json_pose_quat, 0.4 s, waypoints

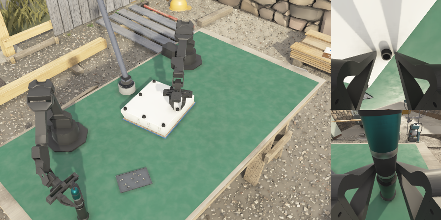R 496 -686 108, 93 13 -34, 14 -99 0, 31. L 384 20 73, 10 -14 -99, 81 59 0, 34. Camera 1256 -977 1271, -51 53 -67, 73 69 -1
{"right": {"position": [0.496, -0.686, 0.108], "rotation": [0.041, -0.818, -0.055, -0.571], "gripper": 0.031}, "left": {"position": [0.384, 0.020, 0.073], "rotation": [0.077, 0.453, 0.887, -0.037], "gripper": 0.034}}

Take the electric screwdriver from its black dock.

{"right": {"position": [0.497, -0.687, 0.153], "rotation": [0.045, -0.817, -0.052, -0.573], "gripper": 0.027}, "left": {"position": [0.381, 0.024, 0.104], "rotation": [0.040, 0.351, 0.930, -0.103]}}
